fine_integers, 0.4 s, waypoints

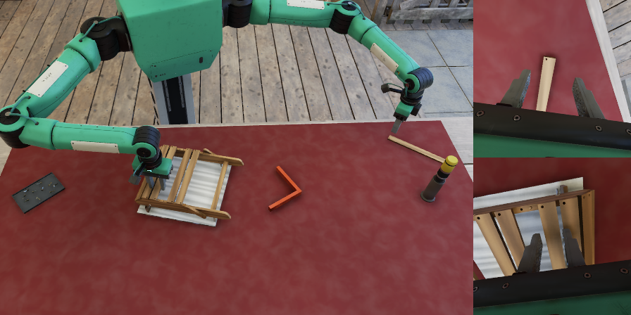R 519 -228 93, 0 0 -100, -57 -82 0, 30. L 598 676 77, 0 0 -100, -52 86 0, 60. Base. Camera 1300 -302 1136, -58 26 -77, 40 91 1
51917,-22763,9333,29951,-9403,24,2950,59784,67641,7745,8410,-30260,-43,5990,0,0,0

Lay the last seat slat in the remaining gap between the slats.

52173,-22849,13470,29940,-9399,14,5050,59780,67632,7757,8412,-30261,-42,5990,-2,0,1
